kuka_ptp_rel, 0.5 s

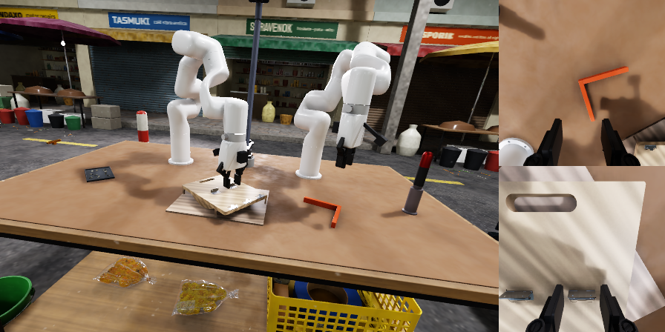R joints 71 17 -26 126 11 40 165, 396 6 70, -1 -1 -100, -79 61 0, 43. L joints 45 -34 -49 144 -28 63 67, 400 382 190, 0 0 -100, 79 -61 0, 46. Camera 1171 141 391, -94 -9 -32, -12 99 7

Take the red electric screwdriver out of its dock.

R: PTP_REL {A1 0.04, A2 -5.42, A3 -1.91, A4 0.32, A5 -3.86, A6 4.41, A7 0.24}
R: GRIP(9.3)
L: PTP_REL {A1 -0.01, A2 -2.37, A3 3.13, A4 -4.40, A5 1.28, A6 6.86, A7 0.18}
